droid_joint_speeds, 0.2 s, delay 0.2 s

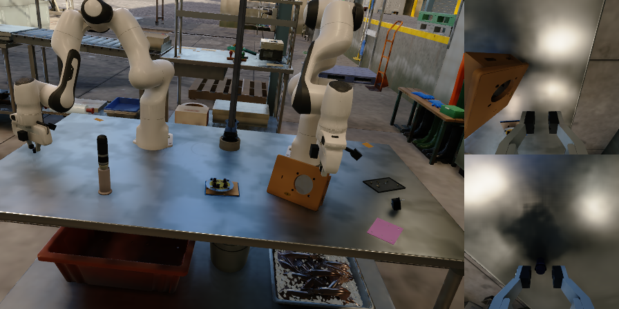R joints -109 36 38 132 -52 27 -3, 273 -808 787, 0 0 -100, 42 91 0, 26. L joints 15 5 -11 136 1 39 -87, 559 329 949, -1 0 -100, 100 0 -1, 17. Camera 1668 50 1460, -91 -2 -40, -6 99 9

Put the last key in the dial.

[0.00, 0.00, 0.00, 0.00, 0.00, 0.00, 0.00, 1.00, 0.00, 0.00, 0.00, 0.00, 0.00, 0.00, 0.00, 0.79]
